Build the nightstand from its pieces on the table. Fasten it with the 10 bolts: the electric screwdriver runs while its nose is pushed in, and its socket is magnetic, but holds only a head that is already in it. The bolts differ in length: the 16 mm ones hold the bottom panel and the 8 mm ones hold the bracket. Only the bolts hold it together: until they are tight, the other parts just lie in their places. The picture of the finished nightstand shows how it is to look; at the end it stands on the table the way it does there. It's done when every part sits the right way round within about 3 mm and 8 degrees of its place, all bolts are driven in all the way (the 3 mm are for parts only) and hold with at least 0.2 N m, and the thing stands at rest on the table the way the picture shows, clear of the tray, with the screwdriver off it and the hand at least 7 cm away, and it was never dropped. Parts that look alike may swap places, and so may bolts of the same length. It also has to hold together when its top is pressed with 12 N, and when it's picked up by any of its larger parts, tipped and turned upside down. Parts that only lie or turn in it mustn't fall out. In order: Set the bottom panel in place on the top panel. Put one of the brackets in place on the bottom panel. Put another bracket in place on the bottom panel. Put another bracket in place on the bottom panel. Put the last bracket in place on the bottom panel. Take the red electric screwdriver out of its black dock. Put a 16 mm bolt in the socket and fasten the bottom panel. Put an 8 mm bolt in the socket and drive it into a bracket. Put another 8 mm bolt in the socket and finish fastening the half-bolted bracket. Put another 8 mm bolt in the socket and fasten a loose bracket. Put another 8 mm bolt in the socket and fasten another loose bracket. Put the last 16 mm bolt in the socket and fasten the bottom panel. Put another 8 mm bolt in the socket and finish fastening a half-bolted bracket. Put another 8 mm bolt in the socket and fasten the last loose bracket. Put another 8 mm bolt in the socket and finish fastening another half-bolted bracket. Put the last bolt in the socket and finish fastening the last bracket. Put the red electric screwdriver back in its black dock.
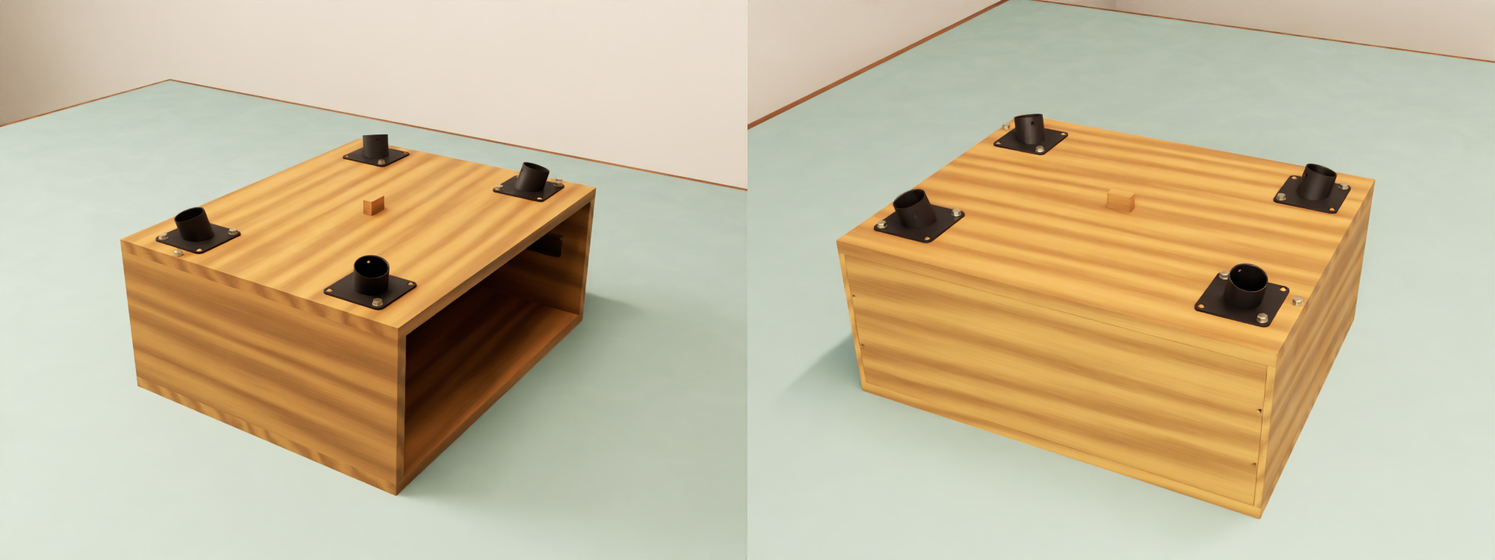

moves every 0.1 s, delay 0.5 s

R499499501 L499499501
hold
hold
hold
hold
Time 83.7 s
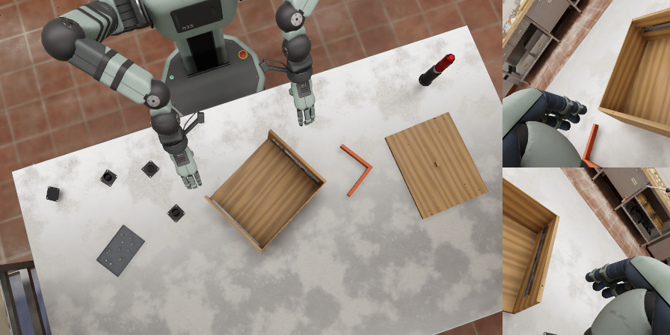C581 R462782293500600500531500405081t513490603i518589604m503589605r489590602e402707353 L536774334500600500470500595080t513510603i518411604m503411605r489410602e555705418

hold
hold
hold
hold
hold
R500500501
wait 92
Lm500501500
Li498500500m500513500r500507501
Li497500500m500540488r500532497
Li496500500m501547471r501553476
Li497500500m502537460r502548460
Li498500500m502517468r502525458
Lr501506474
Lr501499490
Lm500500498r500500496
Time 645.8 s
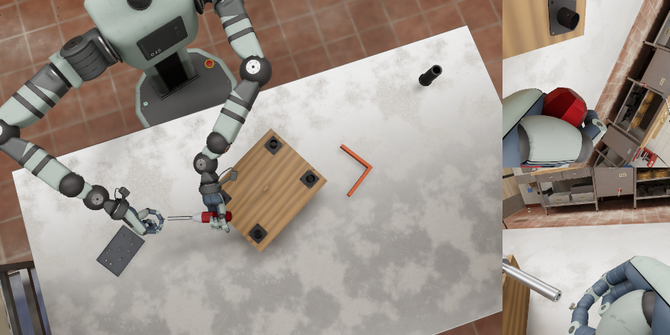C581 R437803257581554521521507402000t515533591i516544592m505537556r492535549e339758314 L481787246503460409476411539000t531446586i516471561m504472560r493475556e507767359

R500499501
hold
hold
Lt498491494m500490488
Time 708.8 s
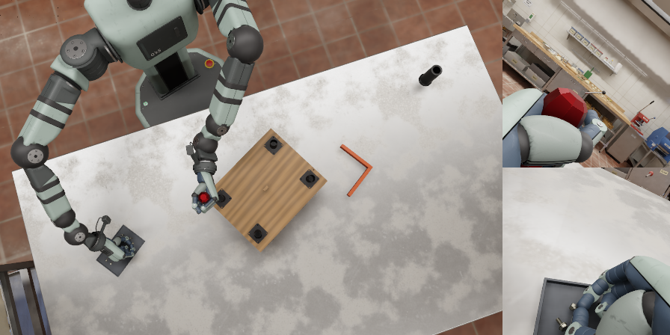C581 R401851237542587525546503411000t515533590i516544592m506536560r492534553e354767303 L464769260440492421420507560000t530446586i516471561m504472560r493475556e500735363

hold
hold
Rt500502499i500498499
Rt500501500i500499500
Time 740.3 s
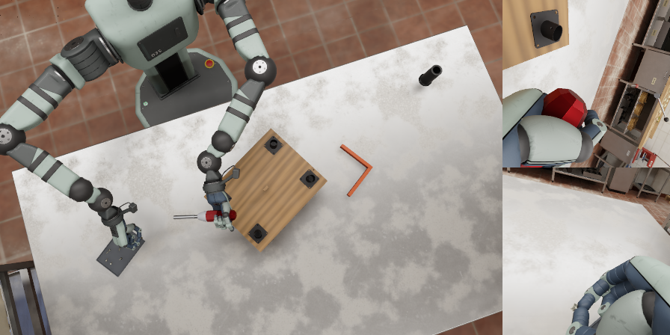C581 R416826244552585492479504402000t515533590i516544592m506537556r492535550e345754310 L484785247500459409470413539000t530446586i516471561m505472560r493475556e510771360

R522477516500498498500 L500498502501500501500
R517482513
R512488509500499499500
R507491506 Lm500490488
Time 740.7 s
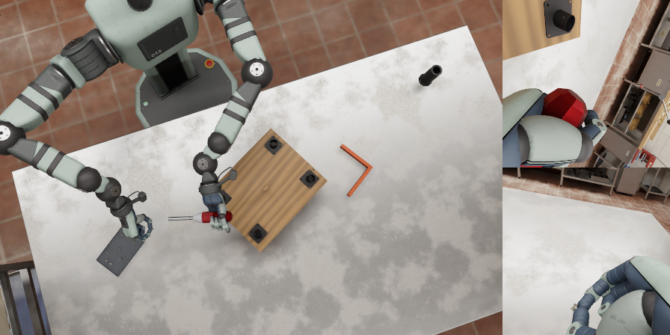C581 R427814251555583494482505402000t515533590i516544592m506537556r492535550e348749310 L481786246502459409473412539000t530446586i516471561m505472560r493475556e508773359

R504495504
hold
hold
hold
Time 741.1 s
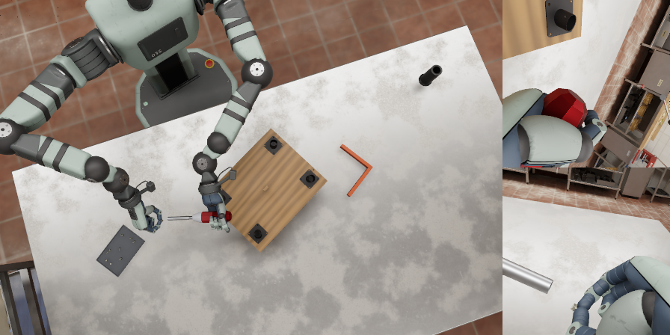C581 R435807256557582495484505401000t515533590i516544592m506537556r492535550e352743309 L481786246503460409474411538000t530446586i516471561m504472560r493475556e508773359

hold
Lm501490488
hold
hold
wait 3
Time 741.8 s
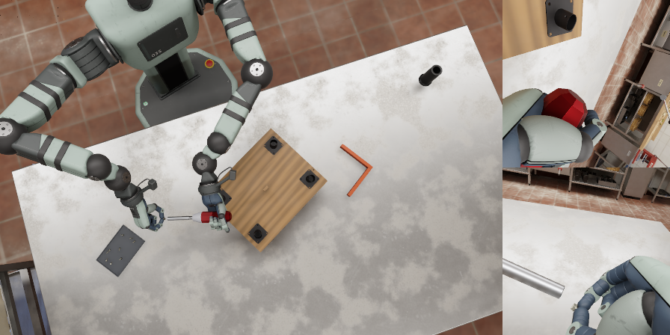C581 R437805257557582495484506401000t515533590i516544592m506537556r492535550e354742308 L481786246503460408474411538000t530446586i516471561m505472560r493475556e508773359

hold
hold
hold
Lm500490489
hold
hold
hold
hold
hold
hold
Lm499490489
hold
hold
hold
hold
hold
Lm500490488
hold
hold
hold
Lm501490488
hold
hold
hold
hold
hold
hold
Lm500490489
Lr499490486
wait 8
R500499501500499499500 Lm499490489
R500499501500497497500
R499498501500496496500
R499498501500494494500
R500498501500492492500 Lr499490487
R499498501501491491500
R499498500501491490500 Lm500490488
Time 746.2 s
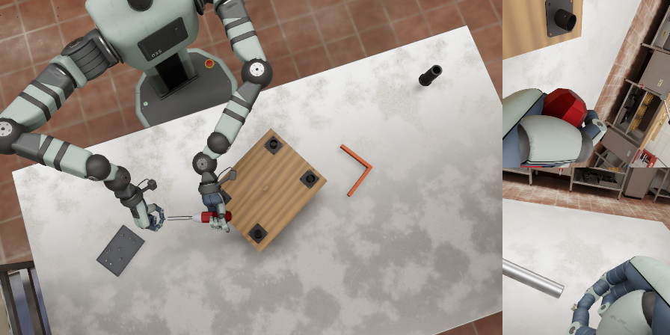C581 R437805257558581496486506401000t515533590i516544592m506537556r492535550e353742309 L481786246503460408474411538000t530446586i516471561m504472560r492475556e508773359

R500498500500491490500
R500498500500491490500
R500498500501490490500 Lm501490489
R500498500501490490500
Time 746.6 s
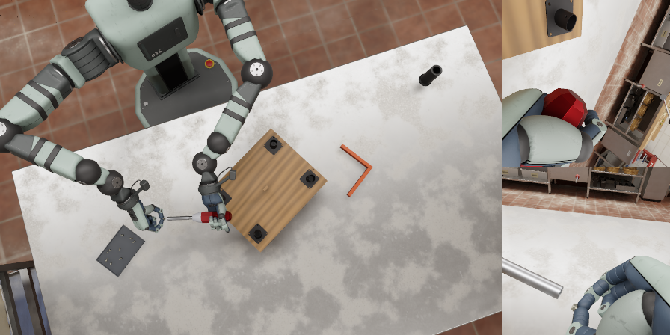C581 R437804257566575503496507400000t515534590i516544592m506537556r492535550e347748311 L481786246503460408474411538000t530446586i516471561m504472560r492475556e508773359

R500498500500490490500
R500498500500491490500
R500498501500492491500 Lr500490487
R500498501501493492500
